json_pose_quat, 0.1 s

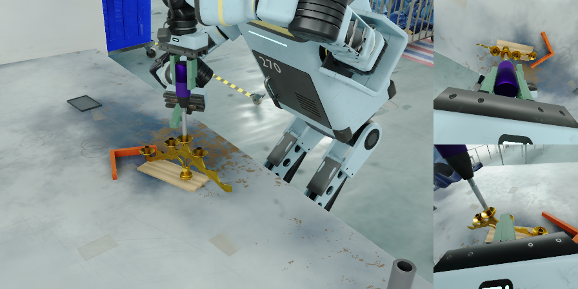R 488 23 897, 71 62 -34, 66 -76 0, 0. L 494 90 1034, 1 1 -100, 35 -94 0, 36. Base. Camera 1000 1012 1442, -48 -73 -48, -84 54 1
{"right": {"position": [0.488, 0.023, 0.897], "rotation": [0.201, -0.767, -0.286, -0.538], "gripper": 0.000}, "left": {"position": [0.494, 0.090, 1.034], "rotation": [0.002, -0.984, -0.177, -0.005], "gripper": 0.036}, "base": [0.000, 0.000, 0.000]}

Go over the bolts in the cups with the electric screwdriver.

{"right": {"position": [0.488, 0.023, 0.896], "rotation": [0.202, -0.767, -0.286, -0.537]}, "left": {"position": [0.494, 0.089, 1.034], "rotation": [0.000, -0.985, -0.175, -0.008], "gripper": 0.000}}
